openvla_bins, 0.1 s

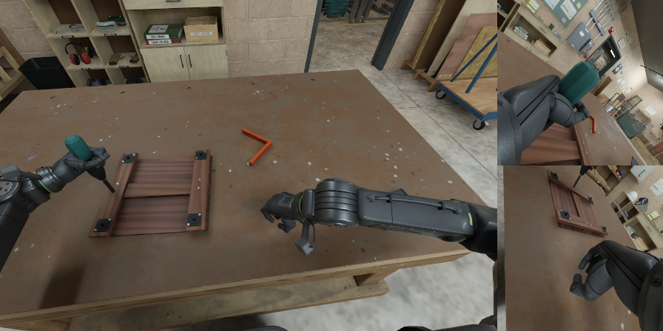R 67 142 545, 1 66 75, -76 -48 43, 4, tips 15 27 90, 15 51 91, 6 36 62, -8 34 56, -18 32 50. L -347 -27 553, 99 -8 10, 13 77 -62, 0, tips 12 -38 96, 18 -23 95, 6 -33 65, -8 -32 64, -19 -31 62. Base. Camera 587, 0 -66 -76

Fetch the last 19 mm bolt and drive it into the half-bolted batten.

128 128 128 128 128 128 13 128 128 128 128 128 128 128 128 128 128 128 128 128 128 128 128 127 128 128 128 128 0 128 128 128 128 128 128 128 128 128 128 128 128 128 128 128 128 128 128
